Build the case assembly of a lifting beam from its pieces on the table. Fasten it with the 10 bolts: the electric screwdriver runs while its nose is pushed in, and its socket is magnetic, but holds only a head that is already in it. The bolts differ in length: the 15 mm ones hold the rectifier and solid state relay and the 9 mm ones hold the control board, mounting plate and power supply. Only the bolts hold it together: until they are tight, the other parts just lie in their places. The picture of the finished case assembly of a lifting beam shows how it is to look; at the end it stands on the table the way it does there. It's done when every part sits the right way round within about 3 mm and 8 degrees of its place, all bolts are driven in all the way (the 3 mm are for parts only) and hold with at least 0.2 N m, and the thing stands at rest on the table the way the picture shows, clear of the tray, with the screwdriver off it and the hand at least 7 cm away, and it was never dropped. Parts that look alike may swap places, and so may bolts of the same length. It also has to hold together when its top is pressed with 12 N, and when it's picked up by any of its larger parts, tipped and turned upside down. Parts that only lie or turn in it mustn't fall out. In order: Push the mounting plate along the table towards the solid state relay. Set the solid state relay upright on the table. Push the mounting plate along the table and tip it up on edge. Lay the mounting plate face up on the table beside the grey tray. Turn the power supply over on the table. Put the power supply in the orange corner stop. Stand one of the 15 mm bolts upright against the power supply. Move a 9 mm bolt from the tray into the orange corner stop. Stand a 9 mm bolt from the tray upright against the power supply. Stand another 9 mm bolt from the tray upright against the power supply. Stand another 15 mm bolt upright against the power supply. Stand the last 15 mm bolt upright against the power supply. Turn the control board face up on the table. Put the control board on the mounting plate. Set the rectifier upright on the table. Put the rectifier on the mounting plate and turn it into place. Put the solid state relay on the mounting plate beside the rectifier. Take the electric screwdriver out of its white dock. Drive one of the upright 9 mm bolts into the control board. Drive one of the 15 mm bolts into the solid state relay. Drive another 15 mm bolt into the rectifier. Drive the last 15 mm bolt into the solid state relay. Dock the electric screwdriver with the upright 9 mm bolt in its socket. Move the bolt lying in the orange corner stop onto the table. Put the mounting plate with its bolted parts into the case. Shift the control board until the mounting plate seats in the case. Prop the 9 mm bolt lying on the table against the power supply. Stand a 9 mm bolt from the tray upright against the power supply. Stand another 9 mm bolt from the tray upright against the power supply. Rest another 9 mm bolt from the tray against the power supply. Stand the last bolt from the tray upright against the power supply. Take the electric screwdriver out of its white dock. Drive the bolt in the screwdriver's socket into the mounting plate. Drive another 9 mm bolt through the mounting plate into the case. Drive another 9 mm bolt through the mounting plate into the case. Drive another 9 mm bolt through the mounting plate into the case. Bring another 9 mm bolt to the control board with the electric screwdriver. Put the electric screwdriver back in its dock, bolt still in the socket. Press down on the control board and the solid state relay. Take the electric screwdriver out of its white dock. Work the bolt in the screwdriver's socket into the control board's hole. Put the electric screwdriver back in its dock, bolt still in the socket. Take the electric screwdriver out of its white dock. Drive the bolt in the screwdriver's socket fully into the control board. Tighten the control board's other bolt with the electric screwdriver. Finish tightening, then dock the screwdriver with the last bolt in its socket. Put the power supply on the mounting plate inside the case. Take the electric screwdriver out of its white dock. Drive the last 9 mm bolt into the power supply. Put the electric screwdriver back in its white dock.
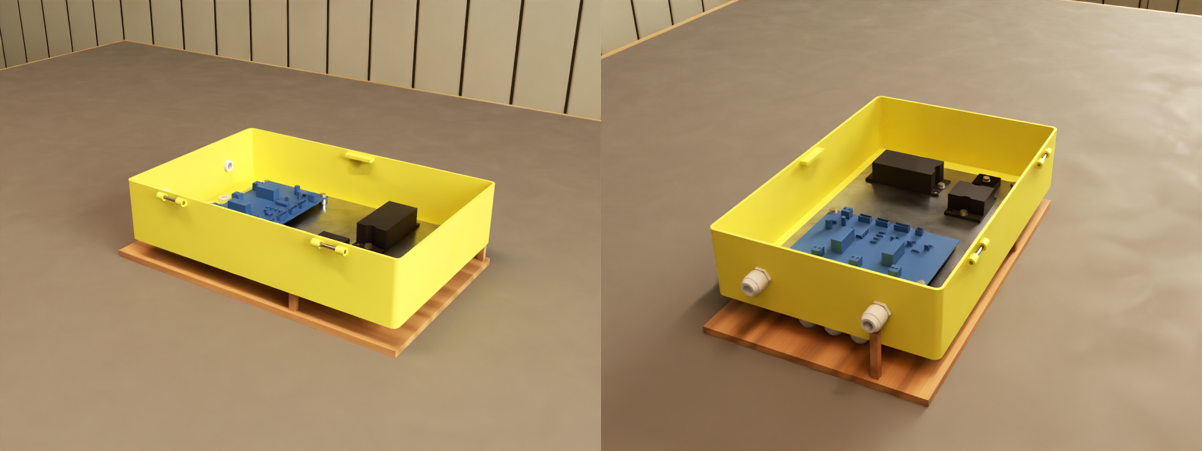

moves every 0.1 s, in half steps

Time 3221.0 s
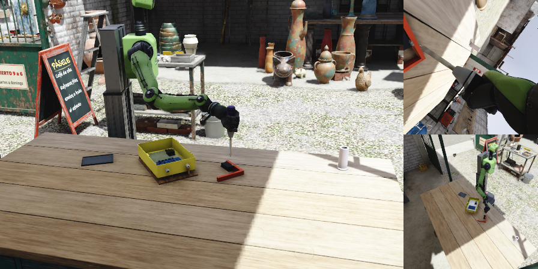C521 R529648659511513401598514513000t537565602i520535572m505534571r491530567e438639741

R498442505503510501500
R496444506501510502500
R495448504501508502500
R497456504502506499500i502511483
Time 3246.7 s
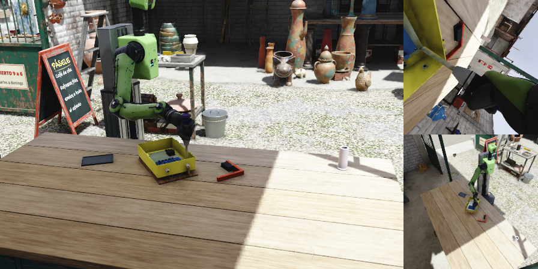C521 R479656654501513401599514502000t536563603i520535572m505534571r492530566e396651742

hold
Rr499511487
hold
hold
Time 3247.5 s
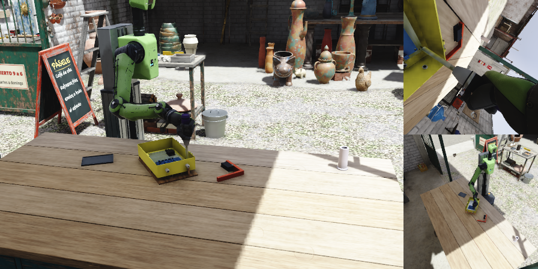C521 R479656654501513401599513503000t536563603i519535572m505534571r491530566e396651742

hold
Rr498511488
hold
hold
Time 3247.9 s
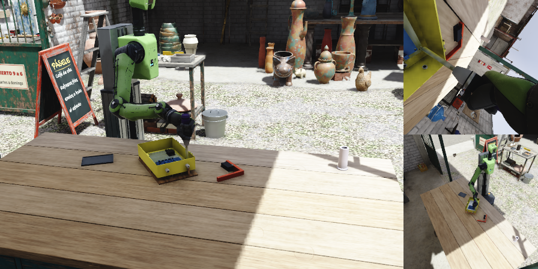C521 R479656654501513401599513503000t536563603i519535572m505534571r491530566e396651742

hold
Rm501508484
hold
R498500492r499511488
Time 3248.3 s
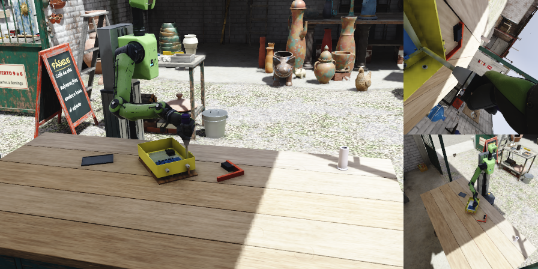C521 R479656654501513401599513503000t536563603i519535572m506534571r491530566e396651742

R498494492501502502500
R498490490
R498488490
R498484492498502501500
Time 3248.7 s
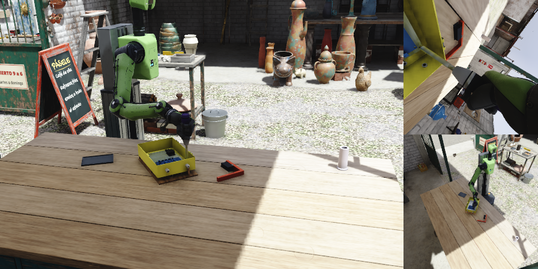C521 R478655653500513401599514502000t536563603i519535572m506534571r491530566e396651742

R498478496500502500500r499511488
R499480503500502500500
hold
hold
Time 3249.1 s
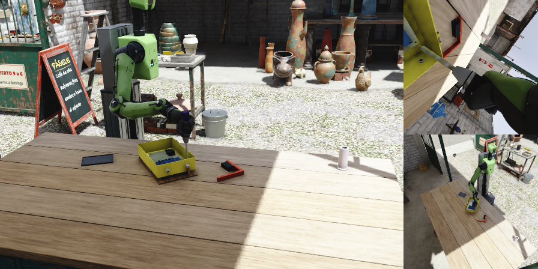C521 R478652652498512401599514500000t536563603i519535572m506534571r491530566e396650741

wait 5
Rr500511488
Rm500508485
hold
hold
hold
Ri503511485
Rr499511487
hold
hold
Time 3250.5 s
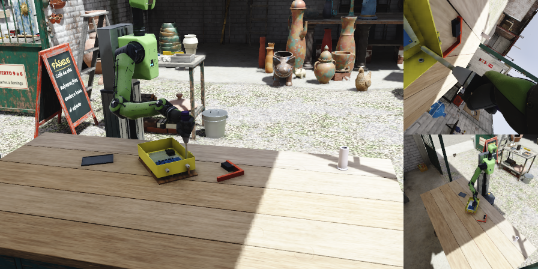C521 R478652652498512401599514500000t536563603i520535572m505534571r491530566e396650741

hold
hold
Rr498511488
hold
hold
hold
Ri502512486
hold
hold
hold
hold
hold
hold
Rr499512488
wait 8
Ri502512486
hold
hold
hold
hold
hold
Rr499511487
R501504506
R502506508503498501500
R502506508
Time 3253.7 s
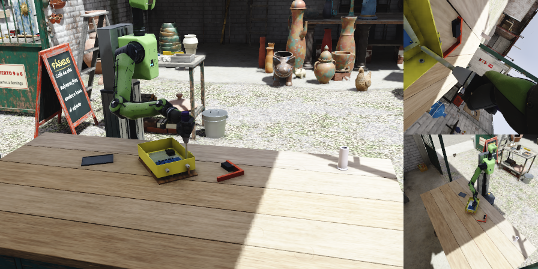C521 R478653652499512401599514500000t536563603i520535572m505534571r491530566e396650741

R503504505
R502506504502498499500
R502510504
R500510504
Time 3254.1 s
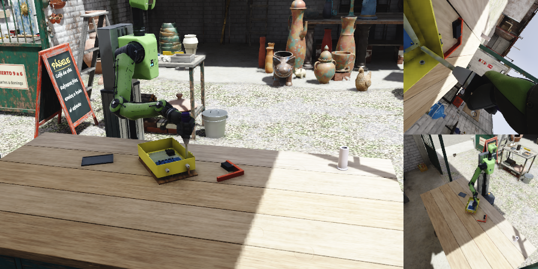C521 R478654652500512401599514501000t536563603i520535572m505534571r491530566e396650742

R501508506503498501500
R501504506
hold
hold
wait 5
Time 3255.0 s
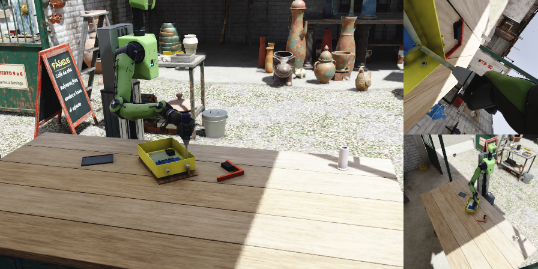C521 R479655652500513401599514502000t536563603i519535572m505534571r491530566e396651742

hold
hold
Ri501512486r499512488
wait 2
Rt498503498
R499502503t498504498
Ri502512486
Rt498504498
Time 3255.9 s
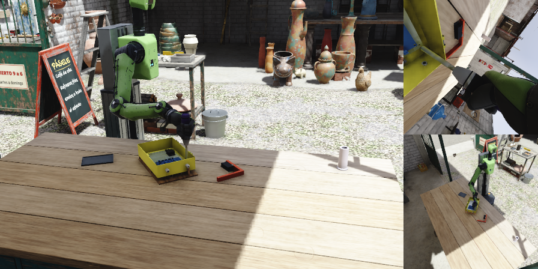C521 R478655652500512401599514502000t535564603i519535572m505534571r491530566e396651742

hold
Rt497505497
hold
Rt497505497i503511486
Rt497505497
Rt498504498
Rt499502499
hold
Rt499502499r499511487
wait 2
R500502504
hold
R501504506
hold
